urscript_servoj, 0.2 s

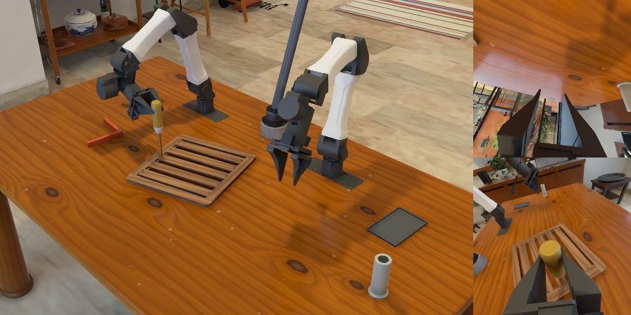R joints -2 13 107 59 23 91, 392 -140 190, 4 92 -39, 100 -5 -1, 31. L joints -13 -18 118 45 91 1, 346 366 148, 56 14 -81, -24 97 0, 40. Camera 1321 1198 1026, -58 -61 -54, -72 69 -2
servoj([-0.0435, 0.2330, 1.8660, 1.0311, 0.4044, 1.5904]) # right
rq_move(149) # right
servoj([-0.2208, -0.3216, 2.0649, 0.7799, 1.5845, 0.0149]) # left
rq_move(117) # left

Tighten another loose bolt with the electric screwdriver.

rq_move(183) # right
